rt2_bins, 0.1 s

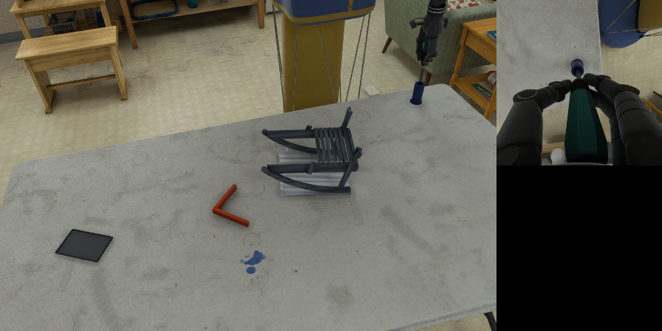R 508 236 203, -3 2 -100, -97 24 3, 18, tips 0 -23 176, 15 16 178, -15 19 177. Base. Camera 1865 -687 1038, -74 11 -66, 20 98 -7

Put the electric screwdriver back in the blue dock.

0 128 128 119 128 128 128 251 128 128 128 128 128 128 128 128 128 128 128 128
